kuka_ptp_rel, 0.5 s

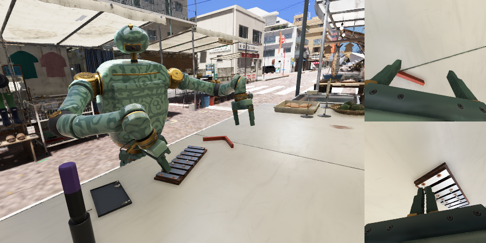R joints 77 28 -63 77 115 -98 -24, 591 -107 64, -3 44 -90, -100 -9 -1, 6. L joints 49 67 -29 109 107 -114 -35, 504 412 103, 21 0 -98, 96 -18 20, 105. Torso joints 224. Base. Camera 1112 -370 374, -81 53 -25, 56 83 -5

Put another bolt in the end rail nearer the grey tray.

R: PTP_REL {A1 -3.30, A2 -1.52, A3 2.63, A4 -3.63, A5 0.21, A6 4.13, A7 -5.86}
R: GRIP(0.0)
